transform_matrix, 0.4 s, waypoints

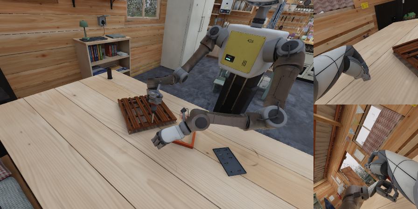R 713 30 233, -17 96 21, 92 8 38, 0, tips 25 81 121, 25 86 104, 6 46 78, -12 39 73. L 806 122 57, 18 -33 -93, -98 6 -21, 0, tips 19 -45 122, 20 -56 123, 7 -47 74, -11 -45 67. Base. Camera 1104 475 605, -50 -65 -57, -83 55 9
right matrix: -0.354 0.920 -0.165 0.713 -0.253 0.076 0.964 0.030 0.900 0.384 0.206 0.233; gripper: 0.000; thumb: 0.025 0.081 0.121; index: 0.025 0.086 0.104; middle: 0.006 0.046 0.078; ring: -0.012 0.039 0.073
left matrix: -0.128 -0.976 0.175 0.806 -0.941 0.064 -0.332 0.122 0.313 -0.208 -0.927 0.057; gripper: 0.000; thumb: 0.019 -0.045 0.122; index: 0.020 -0.056 0.123; middle: 0.007 -0.047 0.074; ring: -0.011 -0.045 0.067
base: 0.000 0.000 0.000

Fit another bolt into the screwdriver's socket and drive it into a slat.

right matrix: -0.346 0.924 -0.161 0.714 -0.261 0.070 0.963 0.029 0.901 0.375 0.218 0.229; thumb: 0.028 0.096 0.109; index: 0.025 0.079 0.103; middle: 0.006 0.047 0.075; ring: -0.012 0.041 0.069
left matrix: -0.128 -0.976 0.175 0.806 -0.941 0.064 -0.333 0.123 0.314 -0.207 -0.927 0.057; thumb: 0.018 -0.047 0.121; index: 0.020 -0.055 0.122; middle: 0.006 -0.047 0.074
